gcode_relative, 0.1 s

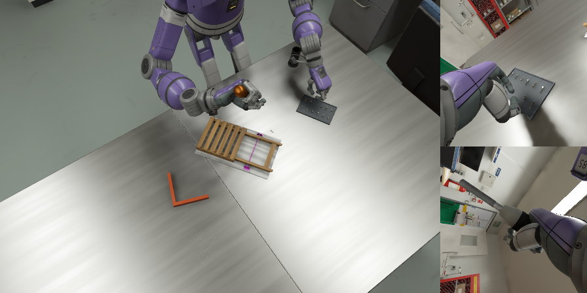R 535 -234 365, 97 25 8, -25 83 49, 0, tips 35 62 104, 20 36 70, 5 35 69, -9 32 64. L 454 136 33, 7 -4 -100, -100 -1 -7, 3, tips 18 -34 106, 18 -60 108, 6 -43 74, -10 -40 66. Base. Camera 899 -590 1100, -39 22 -89, 55 84 -3

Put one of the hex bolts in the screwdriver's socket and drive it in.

T1 M100 (middle) 0.3 0.0 1.0
T2 G91 G1 X0.4 Y0.0 Z-4.2 A0.0 B0.0 C0.0 S2.8
